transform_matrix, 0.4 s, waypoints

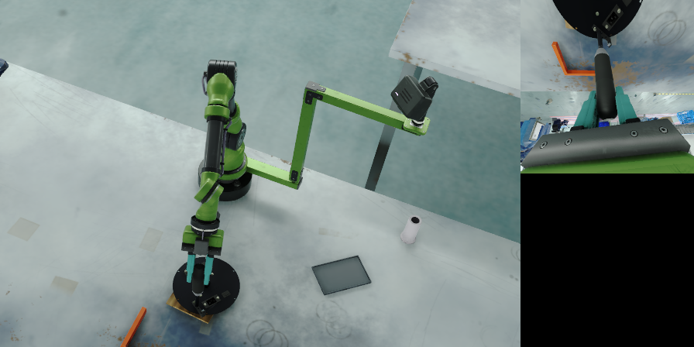R 479 132 970, 51 13 -85, -29 96 -2, 31. Camera 1297 494 2383, -64 -19 -75, -37 92 9
matrix: -0.809 -0.291 0.511 0.479 -0.259 0.956 0.135 0.132 -0.528 -0.024 -0.849 0.970; gripper: 0.031

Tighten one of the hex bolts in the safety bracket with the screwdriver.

matrix: -0.808 -0.291 0.511 0.477 -0.259 0.956 0.135 0.132 -0.528 -0.024 -0.849 0.969; gripper: 0.000
